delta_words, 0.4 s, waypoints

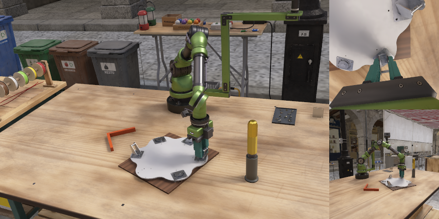R 67 735 1064, 0 100 0, 69 0 72, 26. Camera 783, -5 45 89, 100 10 0

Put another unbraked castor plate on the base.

R down 5 away 1 close 16
